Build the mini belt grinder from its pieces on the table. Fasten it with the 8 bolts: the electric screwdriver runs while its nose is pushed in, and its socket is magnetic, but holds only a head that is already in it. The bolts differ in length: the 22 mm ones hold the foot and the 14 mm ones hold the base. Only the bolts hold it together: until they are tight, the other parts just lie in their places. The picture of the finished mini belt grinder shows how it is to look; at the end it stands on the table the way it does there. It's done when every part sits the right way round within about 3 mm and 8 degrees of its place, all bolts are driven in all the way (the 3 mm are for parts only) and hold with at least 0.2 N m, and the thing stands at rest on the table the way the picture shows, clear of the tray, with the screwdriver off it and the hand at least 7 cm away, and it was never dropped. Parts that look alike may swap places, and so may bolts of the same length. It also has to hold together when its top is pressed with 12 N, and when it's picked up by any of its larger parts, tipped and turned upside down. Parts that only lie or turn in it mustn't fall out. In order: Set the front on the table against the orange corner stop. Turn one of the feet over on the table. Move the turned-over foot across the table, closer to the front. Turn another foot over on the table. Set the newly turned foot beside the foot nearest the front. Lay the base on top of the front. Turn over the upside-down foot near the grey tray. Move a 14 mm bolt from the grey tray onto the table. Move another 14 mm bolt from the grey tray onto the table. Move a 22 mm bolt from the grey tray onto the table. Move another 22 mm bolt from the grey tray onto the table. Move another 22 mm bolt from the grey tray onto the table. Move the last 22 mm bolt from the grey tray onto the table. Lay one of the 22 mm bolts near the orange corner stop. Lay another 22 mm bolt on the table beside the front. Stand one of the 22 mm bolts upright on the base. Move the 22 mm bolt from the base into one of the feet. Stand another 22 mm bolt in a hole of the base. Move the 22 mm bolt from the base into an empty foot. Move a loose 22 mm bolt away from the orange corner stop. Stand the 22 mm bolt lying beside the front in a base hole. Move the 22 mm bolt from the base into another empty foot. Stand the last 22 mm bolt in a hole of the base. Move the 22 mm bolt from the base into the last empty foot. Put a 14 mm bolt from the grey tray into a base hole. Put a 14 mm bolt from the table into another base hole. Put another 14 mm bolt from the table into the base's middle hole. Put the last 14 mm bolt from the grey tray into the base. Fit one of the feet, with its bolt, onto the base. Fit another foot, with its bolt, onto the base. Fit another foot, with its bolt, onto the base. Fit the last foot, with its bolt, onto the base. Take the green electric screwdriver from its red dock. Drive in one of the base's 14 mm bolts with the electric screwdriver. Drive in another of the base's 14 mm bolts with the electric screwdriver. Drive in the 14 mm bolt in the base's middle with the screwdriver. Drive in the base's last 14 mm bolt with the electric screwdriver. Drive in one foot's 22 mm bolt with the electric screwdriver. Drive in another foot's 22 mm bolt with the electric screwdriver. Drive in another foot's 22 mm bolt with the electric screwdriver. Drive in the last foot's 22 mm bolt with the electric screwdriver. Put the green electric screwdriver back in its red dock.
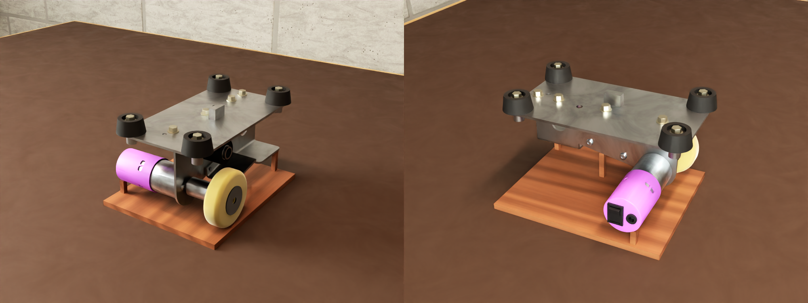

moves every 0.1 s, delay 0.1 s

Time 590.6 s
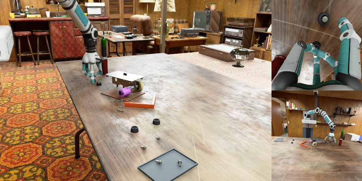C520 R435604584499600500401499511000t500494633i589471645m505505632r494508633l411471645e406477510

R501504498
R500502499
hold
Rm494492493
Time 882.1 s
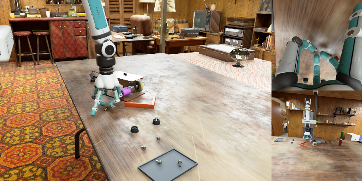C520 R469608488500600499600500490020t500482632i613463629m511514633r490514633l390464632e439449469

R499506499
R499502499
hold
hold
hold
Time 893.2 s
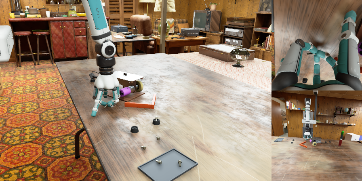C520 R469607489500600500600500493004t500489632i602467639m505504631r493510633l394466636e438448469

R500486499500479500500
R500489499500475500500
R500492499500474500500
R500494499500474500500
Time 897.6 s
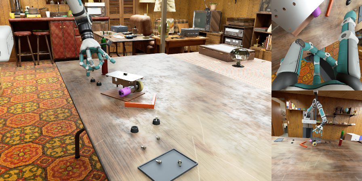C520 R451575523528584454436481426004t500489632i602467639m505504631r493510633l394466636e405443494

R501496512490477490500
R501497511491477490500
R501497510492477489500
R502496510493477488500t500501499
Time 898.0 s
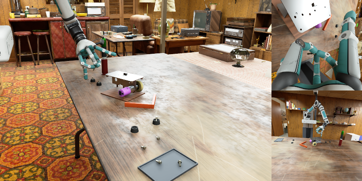C520 R451574528552573455458476413004t500489632i602467639m505504631r493510633l394466636e398446499

R503496510493477487500
R503497510494477487500
R503498510496477486500
R503497510497477486500
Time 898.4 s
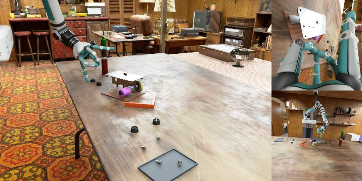C520 R454572534576557470485471406004t500489632i602467639m505504631r493510633l394466636e392449502

R503497509498478486500
R504498509499477486500
R505499509501477486500
R509501508501481488500
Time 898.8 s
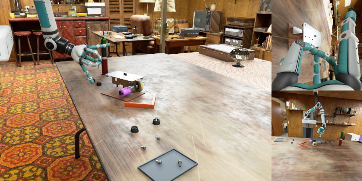C520 R456571540593537501513467406004t500489631i602467639m505504631r493510633l394466636e390452505

R515504507501486491500
R521508505
R523510503
R521509502500499500500
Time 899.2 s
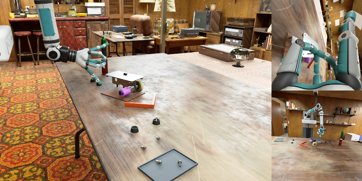C520 R462573544595524520528466410004t500489631i602467639m505504631r493510633l394466636e396459507

R517507503
R513505502
R509504501
hold
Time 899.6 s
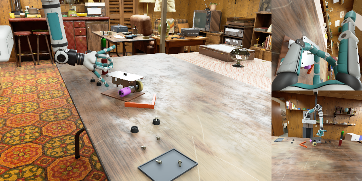C520 R470576546595524521529466411004t500489631i602467639m505504631r493510633l394466636e402463507

hold
R499499499
hold
R500499499
hold
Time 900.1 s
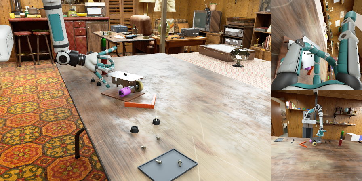C520 R471577546595524521529466411004t500489631i602467639m505504631r493510633l394466636e402464507

R500498499500500499500
hold
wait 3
R499499500
R498499502
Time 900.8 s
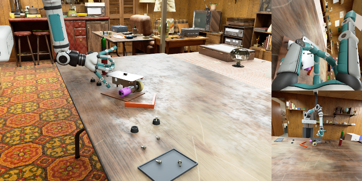C520 R471577546595524521529465411004t500489631i602467639m505504631r493510633l394466636e402464507

R497498503
hold
hold
hold
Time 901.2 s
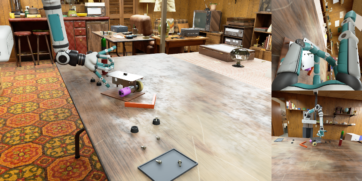C520 R470577548595524521529465411004t500489631i602467639m505504631r493510633l394466636e402464507

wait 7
R499500499
R499502498
R499503498
R500503498
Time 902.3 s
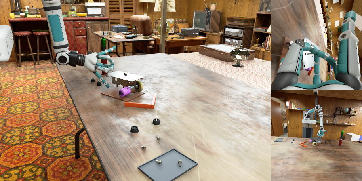C520 R470578547595524521529465411004t500489631i602467639m505504631r493510633l394466636e402464507

R500503499
hold
R499500499
R499500499
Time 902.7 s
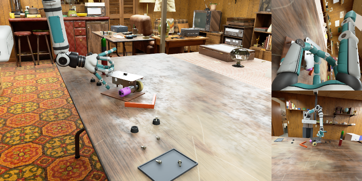C520 R470579547595524521529465411004t500489631i602467639m505504631r493510633l394466636e402466508

hold
hold
hold
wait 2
R500500499
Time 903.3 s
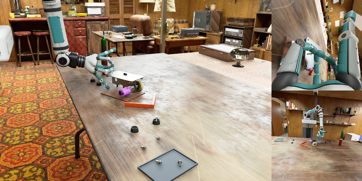C520 R470579547595524521529465411004t500490631i602467639m505504631r493510633l394466636e402466508

hold
R500499498
hold
hold
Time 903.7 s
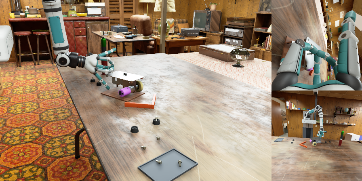C520 R470579547595524521529465411004t500490631i602467639m505504631r493510633l394466636e402466508

hold
hold
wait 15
R499498499
R500497499
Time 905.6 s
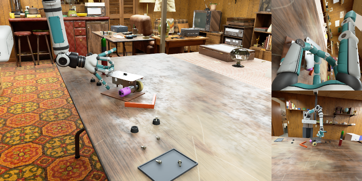C520 R470579547595524521529465411004t500490631i602467639m505504631r493510633l394466636e402466508

R499497499
hold
hold
R499499499
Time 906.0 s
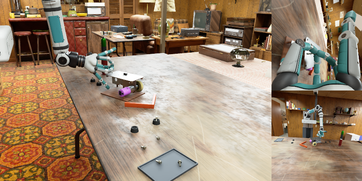C520 R470579547595524521529465411004t500490631i602467639m505504631r493510633l394466636e402466508

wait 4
R500500499
hold
R499500499
hold
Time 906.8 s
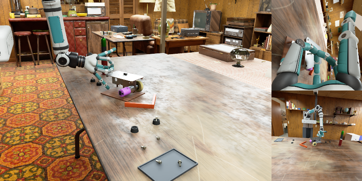C520 R470579547595524521529465411004t500490631i602467639m505504631r493510633l394466636e402466508

hold
R500500499
hold
hold
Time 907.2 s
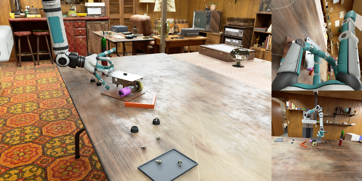C520 R470580548595524521529465411004t500490631i602467639m505504631r493510633l394466636e402466508

hold
R499500498
hold
hold
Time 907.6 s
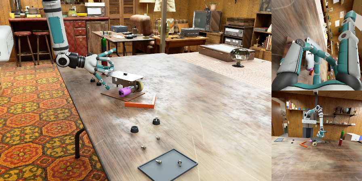C520 R470580547595524521529465411004t500490631i602467639m505504631r493510633l394466636e402467508

R500499499
hold
hold
hold
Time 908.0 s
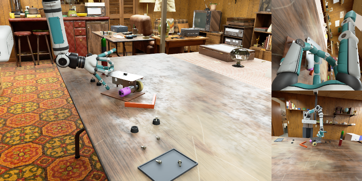C520 R470580547595524521529465411004t500490631i602467639m505504631r493510633l394466636e402467508

hold
hold
hold
hold
hold
hold
R500500499
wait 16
Ri501499499m499500500r501499500
Rt500499500i501500500m500501500r500501500l499500500
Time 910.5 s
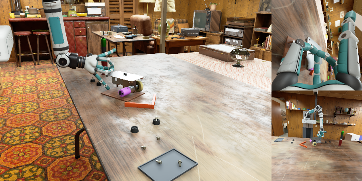C520 R470580547595524521529465411004t500490631i602467639m505504631r493510633l395466636e402467508

hold
Rt500499500i501500499m501501500r499501499
Rt500498500m501501500
R499499499m501502500r499501500
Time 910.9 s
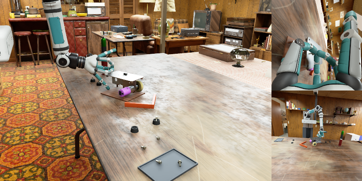C520 R470580547595524521529465411006t500489631i601467639m506505631r492511633l396466637e402467508

Rt500499500
hold
R500497498t500497500i502499499m503504500r498502500l498499498
R500495498t500495501i506498496m505508501r498503500l495498496
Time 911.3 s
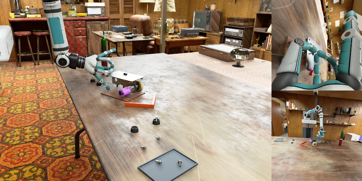C520 R470581548595524521529465411009t500487631i602467638m507507631r492512633l396466637e402467508

Ri508497494l493498494
R499497499t500497501i506498494l493498494
Rr499501500l494498494
Ri504498496m500501500l496499496
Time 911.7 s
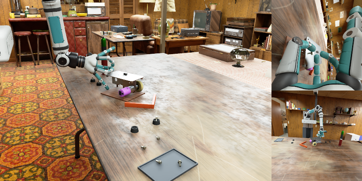C520 R470579547595524521529465411020t500482632i608465633m511514632r490515633l392465634e402466508

Ri504499497
Rl498499498
hold
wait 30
R499497499t500498500m501502500r499502500
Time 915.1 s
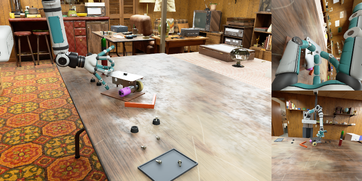C520 R470579547595524521529465411021t500482633i613464629m511514632r489515633l392465634e402466508

R497493499t500497500m501503500
R492487498
R483483495r499501500l496499497
R477482495502503501500
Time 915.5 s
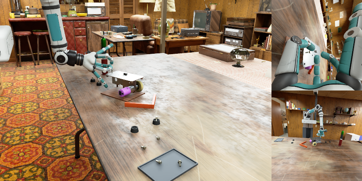C520 R467576547595524521529465411026t500479633i613464629m512517632r488517633l392465634e400464507

R480487497508512505500
R488493500514522509500l497499497
R497498502519529513500
R503501504523533515500
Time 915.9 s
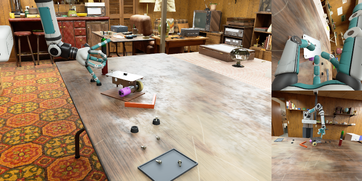C520 R461572546595531504511481402026t500479633i613464629m512517632r488517633l388464630e393458507

R506502504525535516500
R506502504525534517500
R505501503525533517500
R506500502525533517500
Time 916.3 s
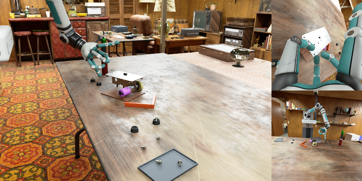C520 R463574547579557475462513408026t500479633i613464629m512517632r488517633l387463629e396456505

R506501502526533517500
R506501502525534517500
R506501501525534517500
R506502500524534517500
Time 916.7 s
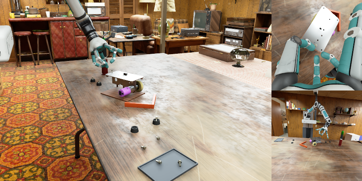C520 R464576549546583470419526447026t500479633i613464629m512517632r488517633l387463629e404452500

R506503499523535516500
R505502499522534515500
R504502498520531514500
R504502497516527512500
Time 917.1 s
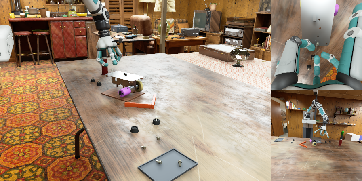C520 R466577550514598486401514501026t500479633i613464629m512517632r488517633l387463629e414450494

R503502498512520509500
R501501498508513506500
hold
R499499498501502501500
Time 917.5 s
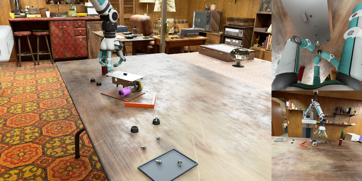C520 R467579550500600500404500528026t500479633i613464629m512517632r488517633l387463629e420448489

hold
hold
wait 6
R500499498
R501501494
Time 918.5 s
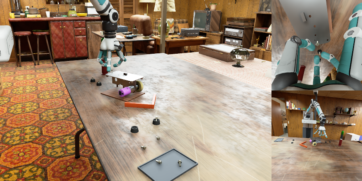C520 R467579550500600500404500529026t500479633i613464629m512517632r488517633l387463629e420448489

R503504491
R503509491
R502513493
R501512495
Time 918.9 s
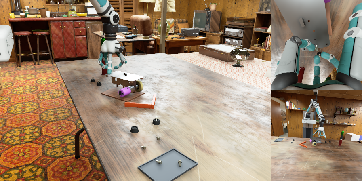C520 R468582547499600500404499528026t500479633i613464629m512517632r488517633l387463629e422449488

R500509498
R500506499
R499504499
hold
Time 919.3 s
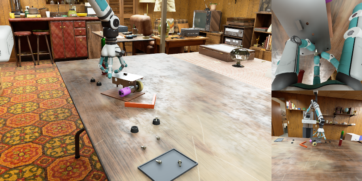C520 R468586546499600500404499529026t500479633i613464629m512517632r488517633l387463629e423451489

hold
R500499499t500501500m500499500r500499500
Rt500504500m498497500r502497500
Rt500505500m498496500r503496500
Rt500505500m497496500r503496500
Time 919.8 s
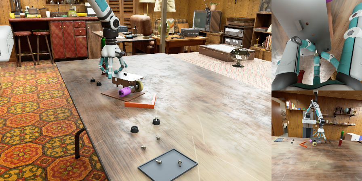C520 R468586546500600500404500529023t500481633i613464629m511516632r488516633l387463629e423452489

Rt500505500m497496500r503496500
Rt500505500m497496500r503496500
Rt500505500m497496500r503496500
Rt500505500m497496500r503496500
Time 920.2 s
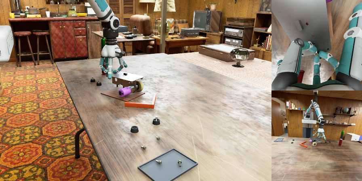C520 R468586546500600500404500529012t500487633i613464629m508512633r491512633l387463629e423452489

Rt500505500m497496500r503496500
Rt500505500m497496500r504495500
Rt500500499m496495501r505495501
Rt500501499m498499498r502499498
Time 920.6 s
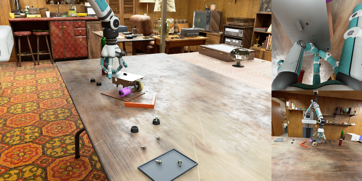C520 R468586546500600500404500529003t500492633i613464629m507508634r493508634l387463629e423452489

Rt500504497i499500501m497498496r503498496l502501502
Rt500506496i495501504m497498495l506502505
Rt500505497i493502506
Ri494502505m497497497l506502505
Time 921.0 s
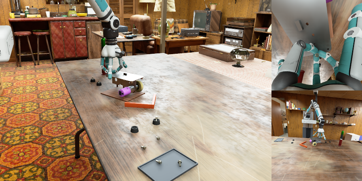C520 R468586546499600500404500529002t500492633i610464632m506507633r494507633l391465632e423452489

R499498499i494502505l506502505
R499496499500499500500i494502505l506502505
R499493498i494502505l506502504
R499491498i497501502l506502504
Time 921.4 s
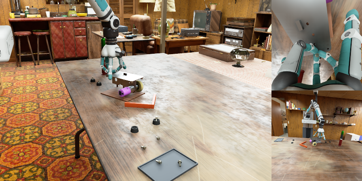C520 R468586546499600500404500528002t500493633i603467638m506508633r494507633l397467638e423452489

R500491499i499500500
R500494499i501500499r503498498l505501503
Ri498501501m496496496l504501502
Ri496501503r503499498
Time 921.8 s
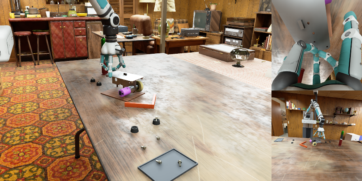C520 R468583546500600500404500528002t500493633i601467639m506508633r494507633l403469641e422450488

Rl503501501
hold
Ri500500499r503499499
Ri502500498m496496496
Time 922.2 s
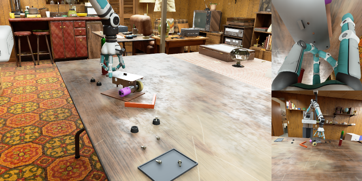C520 R468583546499600500404500528002t500493632i597468642m506508633r493507633l407470643e422450488

Ri501500499
Ri497501502
Rr503497498
hold
